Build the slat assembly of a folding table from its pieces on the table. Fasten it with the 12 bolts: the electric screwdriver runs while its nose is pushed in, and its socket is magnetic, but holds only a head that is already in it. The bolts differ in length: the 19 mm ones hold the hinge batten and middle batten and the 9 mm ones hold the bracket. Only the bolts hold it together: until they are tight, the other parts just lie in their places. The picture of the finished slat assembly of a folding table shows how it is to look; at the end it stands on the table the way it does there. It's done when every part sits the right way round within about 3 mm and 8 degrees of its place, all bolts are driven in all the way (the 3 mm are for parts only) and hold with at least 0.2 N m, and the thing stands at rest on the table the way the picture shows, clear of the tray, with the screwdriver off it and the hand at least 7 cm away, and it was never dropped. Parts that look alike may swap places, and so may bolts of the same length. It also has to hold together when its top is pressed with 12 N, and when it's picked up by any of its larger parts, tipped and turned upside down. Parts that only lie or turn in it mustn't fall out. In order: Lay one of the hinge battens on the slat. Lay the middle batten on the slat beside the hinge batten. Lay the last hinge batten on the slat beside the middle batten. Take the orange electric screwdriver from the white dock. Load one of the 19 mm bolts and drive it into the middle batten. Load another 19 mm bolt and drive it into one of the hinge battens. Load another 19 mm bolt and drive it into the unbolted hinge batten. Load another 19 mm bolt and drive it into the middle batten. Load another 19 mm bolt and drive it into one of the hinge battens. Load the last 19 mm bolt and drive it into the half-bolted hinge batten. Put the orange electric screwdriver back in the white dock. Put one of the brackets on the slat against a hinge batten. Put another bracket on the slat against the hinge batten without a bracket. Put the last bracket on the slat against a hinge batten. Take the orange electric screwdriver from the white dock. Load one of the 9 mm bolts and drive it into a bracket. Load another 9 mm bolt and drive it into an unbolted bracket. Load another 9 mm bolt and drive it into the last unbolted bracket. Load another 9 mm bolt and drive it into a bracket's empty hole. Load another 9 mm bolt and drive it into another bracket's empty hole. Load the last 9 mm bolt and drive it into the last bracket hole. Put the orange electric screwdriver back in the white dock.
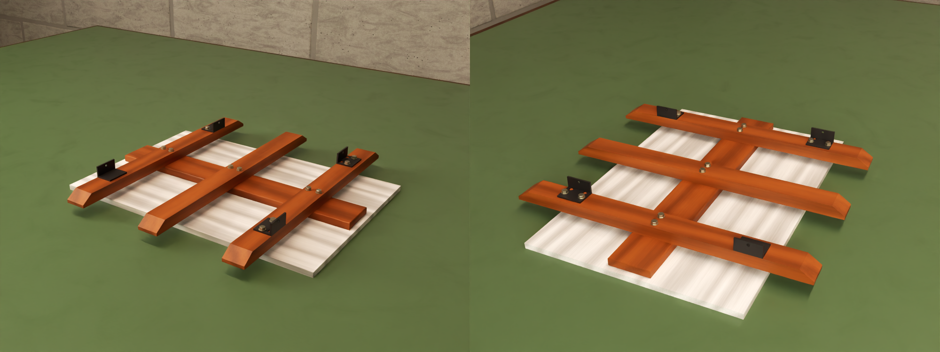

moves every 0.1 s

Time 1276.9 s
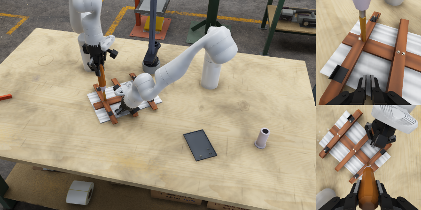C545 R436700501503600499466500406031e418578565 L455745487459582539566497575008e549633448

R500504501
R499505501
R499505501
hold
R500504501
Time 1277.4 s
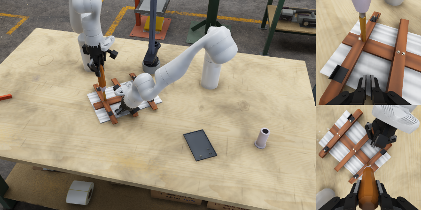C545 R436701501503600499466500406031e418578564 L455745487459582539566497575008e549633448

R500504501
hold
hold
hold
hold
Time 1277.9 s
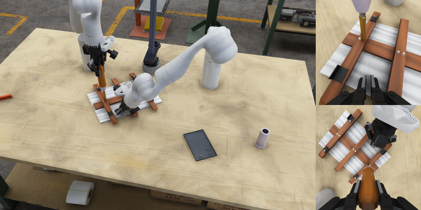C545 R436701501503600499466500406031e418578564 L455745487459582539566497575008e549633448

hold
hold
hold
hold
hold
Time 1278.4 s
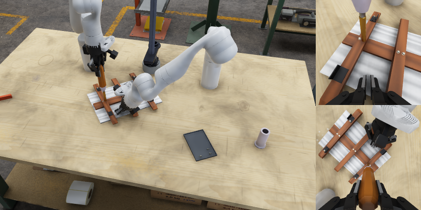C545 R436701501503600499466500406031e418578564 L455745487459582539566497575008e549633448

hold
hold
hold
hold
hold
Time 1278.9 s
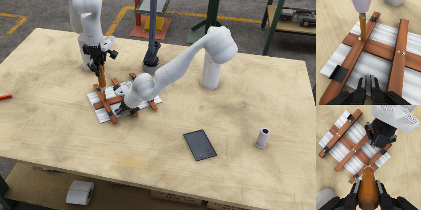C545 R436701501503600499466500406031e418578564 L455745487459582539566497575008e549633448

hold
hold
hold
hold
hold
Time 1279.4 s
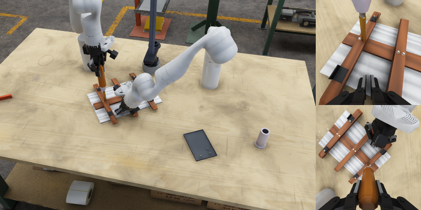C545 R436701501503600499466500406031e418578564 L455745487459582539566497575008e549633448

hold
hold
hold
R500502501
R500500501
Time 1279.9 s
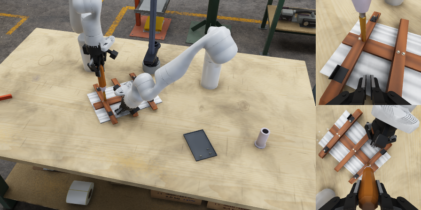C545 R436701501503600499466500406031e418578564 L455745487459582539566497575008e549633448

R500497500
R499494500
R498492499
R497490498
R495494497
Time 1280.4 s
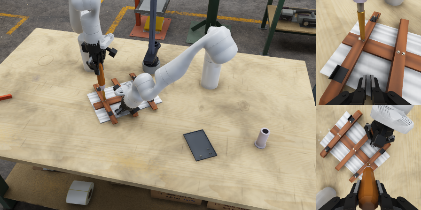C545 R435698501503600499466500406031e417577566 L455745487459582539566497575008e549633448

R494498497
R495500497
R497502498
R499503499
R500503500
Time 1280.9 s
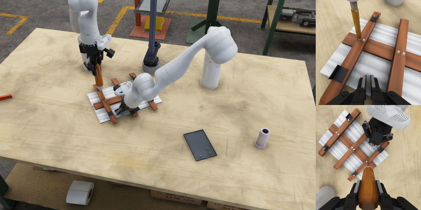C545 R433698500503600499466500406031e417577565 L455745487459582539566497575008e549633448

R500503500
R500503501
R500502501
R500503501
R500504501
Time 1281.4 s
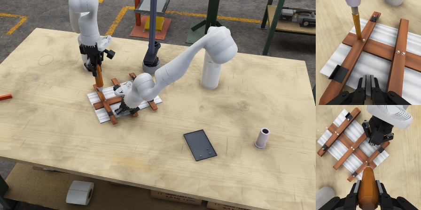C545 R433700500503600499466500406031e418578564 L455745487459582539566497575008e549633448

R500505501
R499505501
R499505501
R500505501
hold
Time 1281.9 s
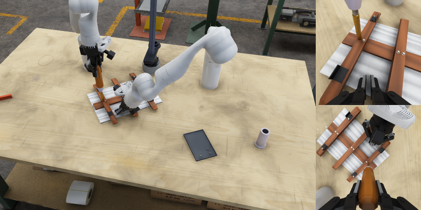C545 R433701500503600499467500406031e418578564 L455745487459582539566497575008e549633448

R500504501
hold
hold
hold
hold
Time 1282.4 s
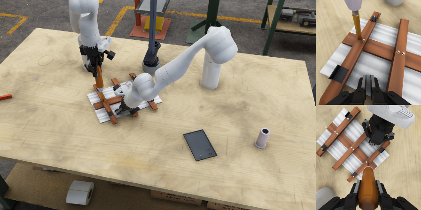C545 R433701500503600499466500406031e418578564 L455745487459582539566497575008e549633448

hold
hold
hold
hold
hold
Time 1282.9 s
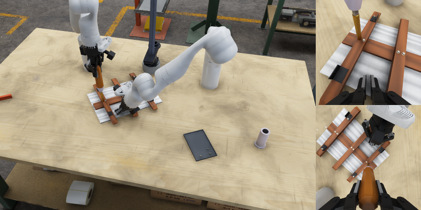C545 R433701500503600499466500406031e418578564 L455745487459582539566497575008e549633448

hold
hold
hold
hold
hold
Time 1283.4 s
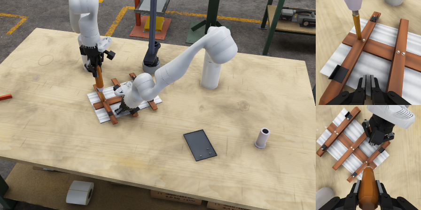C545 R433701500503600499466500406031e418578564 L455745487459582539566497575008e549633448

hold
hold
hold
hold
hold
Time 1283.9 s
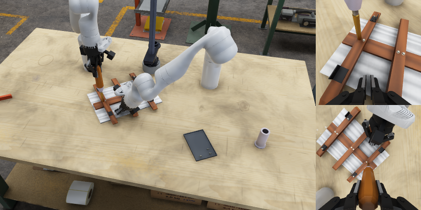C545 R433701500503600499466500406031e418578564 L455745487459582539566497575008e549633448

hold
hold
hold
hold
hold
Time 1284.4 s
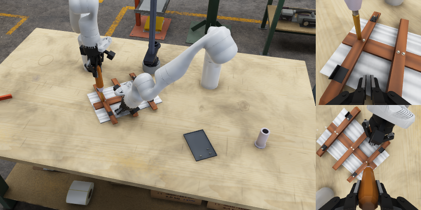C545 R433701500503600499466500406031e418578564 L455745487459582539566497575008e549633448

hold
hold
hold
hold
hold
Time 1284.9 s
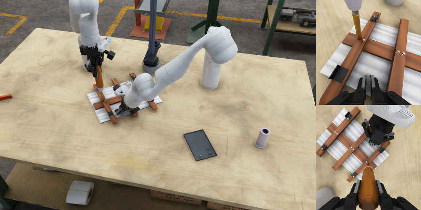C545 R433701500503600499466500406031e418578564 L455745487459582539566497575008e549633448

hold
hold
hold
hold
hold
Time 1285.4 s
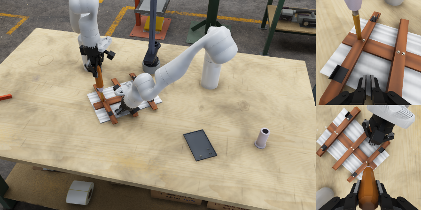C545 R433701500503600499466500406031e418578564 L455745487459582539566497575008e549633448

hold
hold
hold
hold
hold
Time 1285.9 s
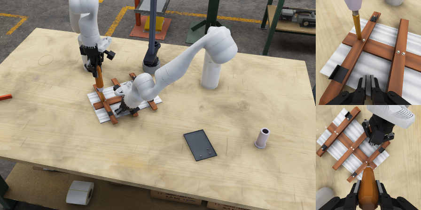C545 R433701500503600499466500406031e418578564 L455745487459582539566497575008e549633448

hold
hold
hold
hold
hold
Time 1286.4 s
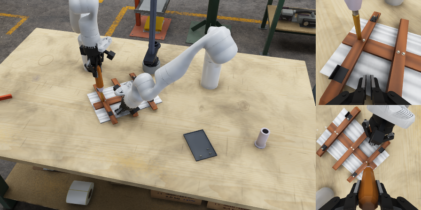C545 R433701500503600499466500406031e418578564 L455745487459582539566497575008e549633448

hold
hold
hold
hold
hold
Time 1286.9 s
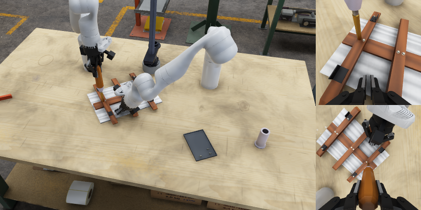C545 R433701500503600499466500406031e418578564 L455745487459582539566497575008e549633448

hold
hold
hold
hold
hold
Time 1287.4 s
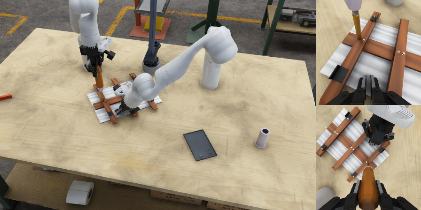C545 R433701500503600499466500406031e418578564 L455745487459582539566497575008e549633448

hold
hold
hold
hold
hold
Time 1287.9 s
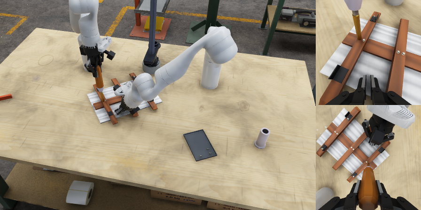C545 R433701500503600499466500406031e418578564 L455745487459582539566497575008e549633448

hold
hold
hold
hold
hold
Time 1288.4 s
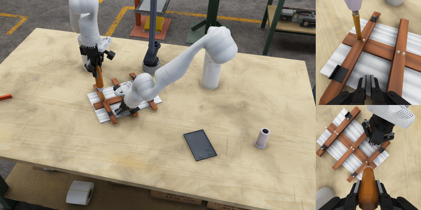C545 R433701500503600499466500406031e418578564 L455745487459582539566497575008e549633448

hold
hold
hold
hold
hold
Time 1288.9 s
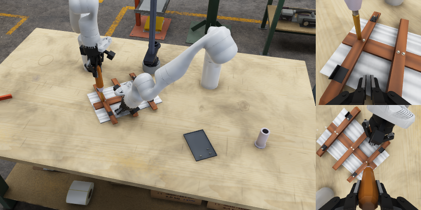C545 R433701500503600499466500406031e418578564 L455745487459582539566497575008e549633448

hold
hold
hold
hold
hold
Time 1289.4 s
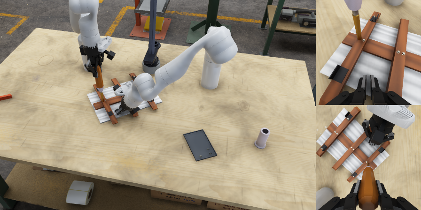C545 R433701500503600499466500406031e418578564 L455745487459582539566497575008e549633448

hold
hold
hold
hold
hold
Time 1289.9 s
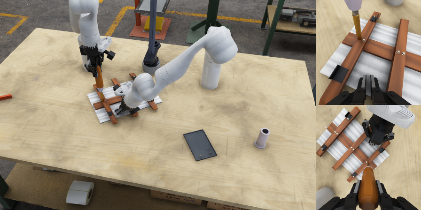C545 R433701500503600499466500406031e418578564 L455745487459582539566497575008e549633448

hold
hold
hold
hold
hold
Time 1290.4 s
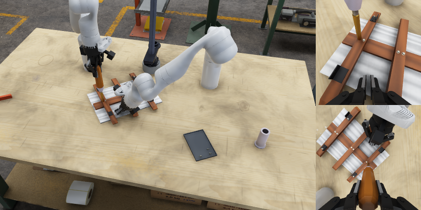C545 R433701500503600499466500406031e418578564 L455745487459582539566497575008e549633448

hold
R500502500
R500499500
R500495500
R500491500
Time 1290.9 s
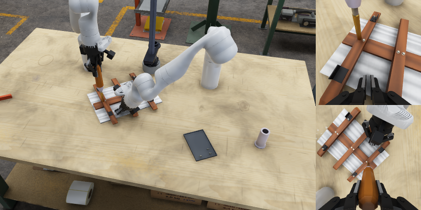C545 R433700500503600499466500406031e418578564 L455745487459582539566497575008e549633448

R500486500
R501484499 L502503499
R501487499 L502501499
R501491499 L503496499
L504487498500499498500
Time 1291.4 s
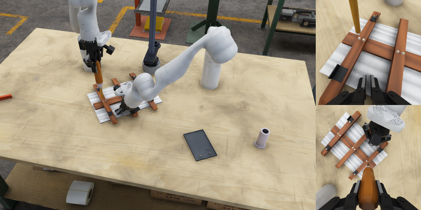C545 R433694500503600499466500406031e415577567 L456745486459582539566497575008e550632448

L506477495500497497500
L514470492500494495500
L523469487499492493500
L531470483499490491500
L539476480500488490500
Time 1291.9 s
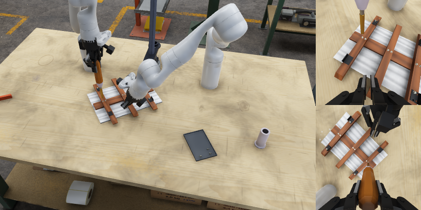C545 R433694500503600499466500406031e415577567 L465730481464587534555491583008e557616458

L543482477500488490500
L545486477500488490500
L546489475499488490500
L547491474499488490500
L547493474499488490500
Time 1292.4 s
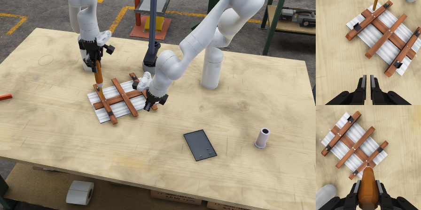C545 R433694500503600499466500406031e415577567 L489723468473593525532485593008e569602470

L547495474498487491500
L547498475498487491500
L547500476498487491500
L547501475497487491500
L547502475497487492500
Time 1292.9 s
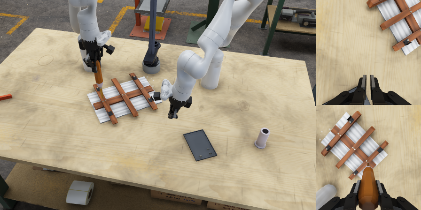C545 R433694500503600499466500406031e415577567 L514722454483597515506485599008e576595479

L547503475496487492500
L548505475496486492500
L547507475496486493500
L546512476496486493500
L543518478495486493500
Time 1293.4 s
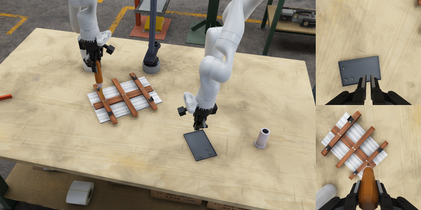C545 R433694500503600499466500406031e415577567 L540725440493600506479493597008e580594482

L538524481495487494500
L530528484495489495500
L520528489496492496500
L510525494498496497500
L504519497498498498500
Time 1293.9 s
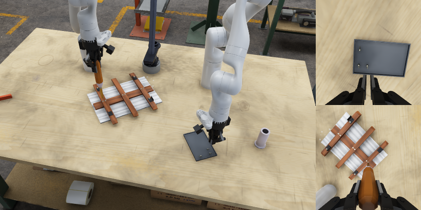C545 R433694500503600499466500406031e415577567 L554738433500600499461501592008e579598476

L500513499
L499507500
L499502501500500500500
hold
L500500500
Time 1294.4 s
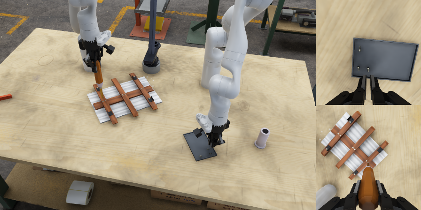C545 R433694500503600499466500406031e415577567 L554742432502600498460502592008e577600474

hold
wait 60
L500500500500500500503
L499501500501500498503
L499502500502500495503
L498505499504499492503
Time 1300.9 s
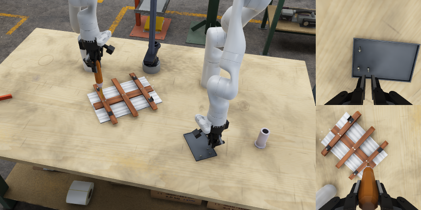C545 R433694500503600499466500406031e415577567 L554743432503600499460502592011e574600473

L498507499505498489497
L497507499504499489500
L497506499503499491500
L499505499502499495500
L499505500501500498500
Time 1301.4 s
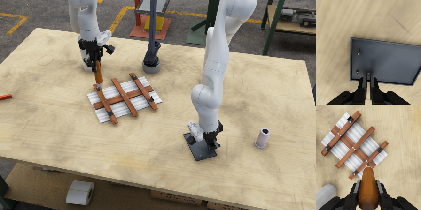C545 R433694500503600499466500406031e415577567 L553746432520598507458502591006e562606467

L500503499
L498502500
L498501500499500502500
L498501500498500505500
L500501500496500509500
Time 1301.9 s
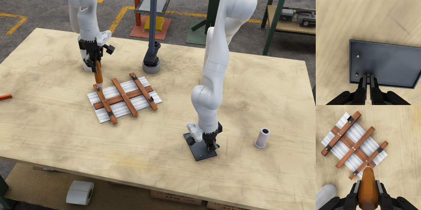C545 R433694500503600499466500406031e415577567 L552747431517598505459503591005e563606467

L500502500495500512500
L500502500495500511500
L500501500497500507500
L500501500498500504500
hold
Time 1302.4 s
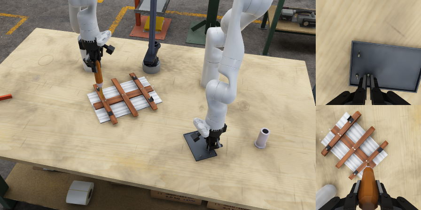C545 R433694500503600499466500406031e415577567 L553748431501600498458503591006e575603470

hold
hold
hold
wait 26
L500501500500500500494
hold
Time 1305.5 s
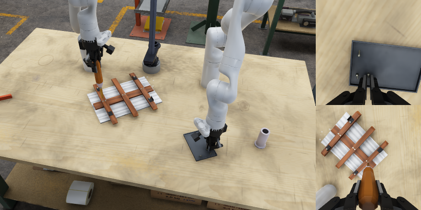C545 R433694500503600499466500406031e415577567 L553748431501600498458503591004e575603470

hold
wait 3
L500500500
L500499500
L500497500
L500493500
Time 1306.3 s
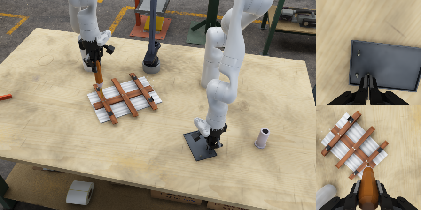C545 R433694500503600499466500406031e415577567 L553747432501600498458503591001e575603470

L500490500
L500489499
L499491499501500500500
L499493500
L500496500
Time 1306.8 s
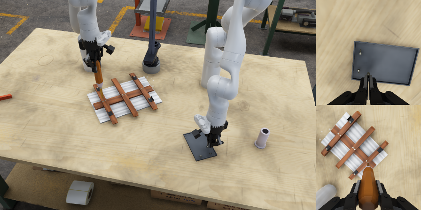C545 R433694500503600499466500406031e415577567 L553742432501600498458502591001e576600473

hold
hold
hold
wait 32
R501498499500500499500 L498498501500501501500
R505495496499499496500 L494494504501503503500
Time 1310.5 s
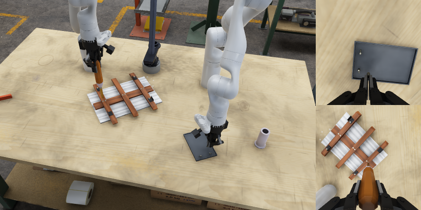C545 R433694500503600499466500406031e415577567 L552742432501600498459502591001e577600473

R511491491497499491500 L487489508502507506500
R519486484494498485500 L477483514503512510500
R524484480493498481500 L470481518504515512500
R526486479492498480500 L469484519504515513500
R525489480493498481500 L470489519504514513500
